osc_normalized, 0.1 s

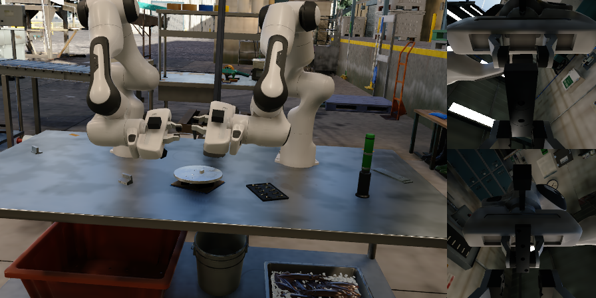R 552 -77 985, 5 100 8, -86 0 50, 29. L 571 -13 1021, 4 -100 8, 87 0 -50, 17. Camera 1883 150 1309, -96 -6 -27, -7 100 4

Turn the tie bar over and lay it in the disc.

[0.000, -0.006, 0.000, 0.000, 0.000, 0.000, 0.14, 0.000, -0.001, 0.000, 0.000, 0.000, 0.000, 1.00]
